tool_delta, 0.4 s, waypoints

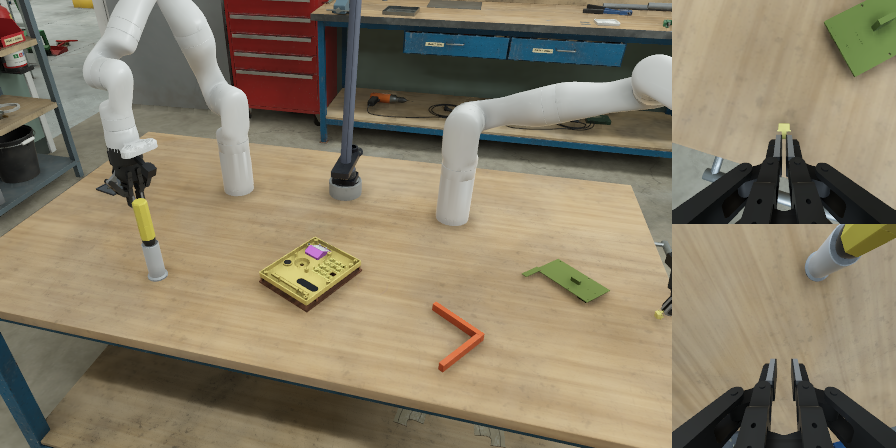R -510 663 1123, -1 100 -3, -58 -3 -81, 16. L 716 767 830, -36 93 -1, -3 0 100, 4. Camera 812, -1 55 83, 100 1 0

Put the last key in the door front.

R500500500 L550509481496502483496
